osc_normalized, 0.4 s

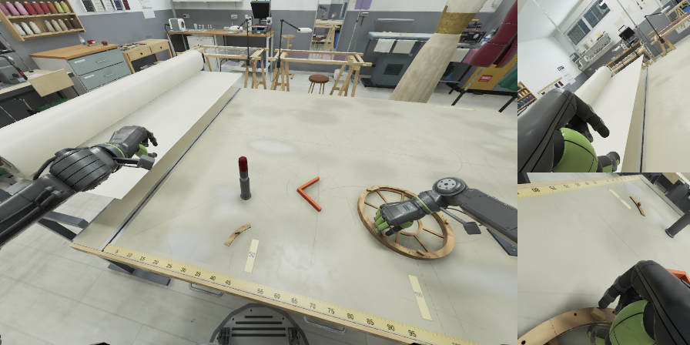R 377 -434 794, -8 5 -100, -2 100 6, 11, tips 15 29 124, 15 67 125, 6 44 74, -10 40 66, -22 39 60. L 533 327 1038, 57 3 -82, -82 -4 -57, 10, tips 15 -29 124, 15 -64 125, 7 -44 74, -10 -40 66, -22 -39 59. Base. Head 0 45. Camera 103 -1 1366, 71 0 -71, 0 -100 0

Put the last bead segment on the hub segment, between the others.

[-0.001, -0.001, 0.154, 0.000, 0.000, 0.000, 0.78, 0.000, 0.000, 0.000, 0.000, 0.000, 0.000, 0.000, 0.000, 0.000, 0.000, 0.000, 0.000, 0.000, 0.000, 0.000, 0.000, 0.000, 0.000, 0.000, 0.000, 0.000, 0.78, 0.000, 0.000, 0.000, 0.000, 0.000, 0.000, 0.000, 0.000, 0.000, 0.000, 0.000, 0.000, 0.000, 0.000, 0.000, 0.000, 0.000, 0.000, 0.000, 0.000]
